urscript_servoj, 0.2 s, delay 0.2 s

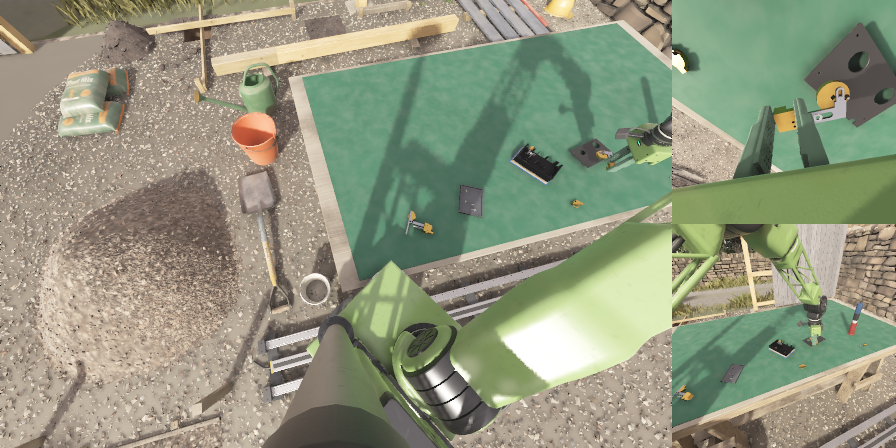R joints 4 50 86 -4 41 51, 975 -82 64, 4 -5 -100, 80 61 0, 24. Torso joints 578. Base. Camera -21 235 713, 25 26 -93, 72 -69 0
servoj([0.0766, 0.8715, 1.5096, -0.0688, 0.7209, 0.8948])
rq_move(196)
set_torso([0.578])
set_base([0.000, 0.000, 0.0000])

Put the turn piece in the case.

servoj([0.0494, 0.8483, 1.5538, -0.0493, 0.7055, 0.3383])
rq_move(220)
set_base([0.000, 0.000, -0.0001])
